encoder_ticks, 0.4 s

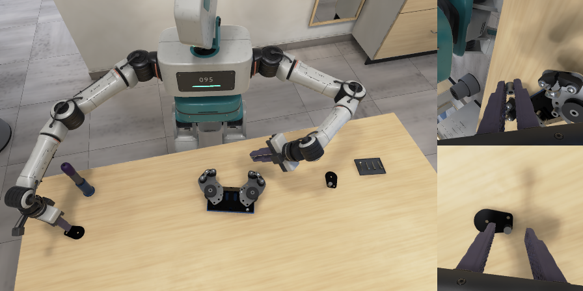R joints 81 53 -86 41 -91 84 -173, 538 -562 57, 1 0 -100, -34 -94 0, 50. L joints 76 64 -76 108 -54 86 -2, 337 175 170, -37 -56 -75, 58 49 -65, 14. Torso joints 312. Base. Camera 892 23 1114, -54 1 -84, 4 100 -1
2973,2652,1067,2509,1011,3000,83,50,2915,2771,1189,3278,1434,3029,2026,14,312,0,0,2048

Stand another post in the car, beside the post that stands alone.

2973,2652,1068,2510,1012,3000,83,50,2900,2651,1213,3261,1336,2975,1833,0,312,0,0,2048
